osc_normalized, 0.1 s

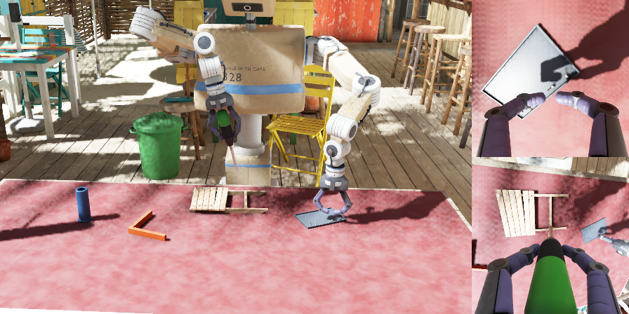R 346 -62 267, 3 24 -97, 1 97 24, 28, tips 0 -22 145, 0 23 146. L 440 287 30, 0 0 -100, 29 96 0, 12, tips 0 15 130, 0 -14 131. Base. Camera 1936 50 828, -93 -5 -37, -5 100 0

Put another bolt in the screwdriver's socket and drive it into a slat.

[0.000, 0.000, 0.000, 0.000, 0.000, 0.000, 0.79, 0.000, 0.000, 0.000, 0.000, 0.000, 0.000, 0.000, 0.000, 0.000, 0.000, 0.000, 0.000, 0.80, 0.000, 0.000, 0.000, 0.000, 0.000, 0.000, 0.000, 0.000, 0.000]
